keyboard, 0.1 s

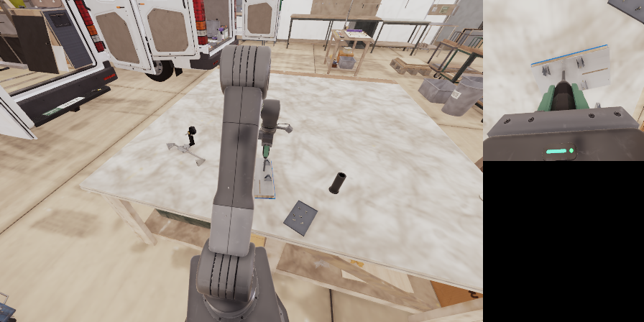R 121 575 684, 1 100 0, -20 0 -98, 32. Base. Camera 736, 0 68 73, 100 0 0

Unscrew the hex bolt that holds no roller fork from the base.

> q12 x32
